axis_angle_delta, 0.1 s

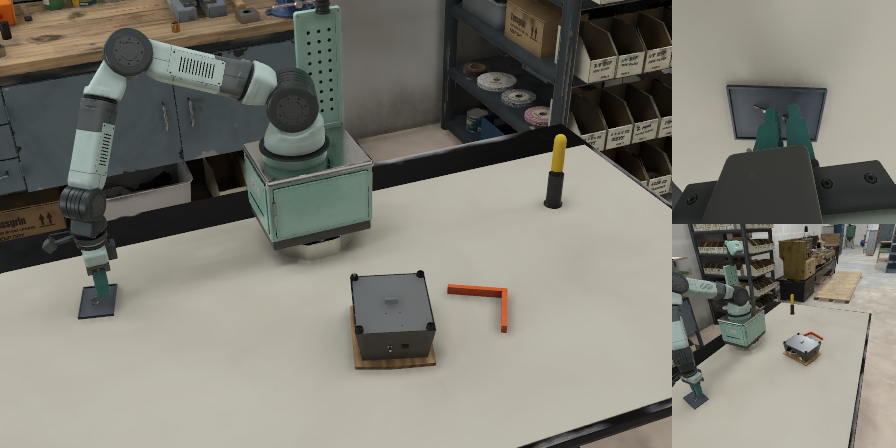R 70 -516 43, 0 1 -100, 100 1 0, 11. Camera 1723 -533 1198, -79 28 -54, 35 94 -3

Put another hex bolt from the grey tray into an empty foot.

position: -0.2 -0.3 -1.6; rotation: -0.97 0.23 -0.08 0.2
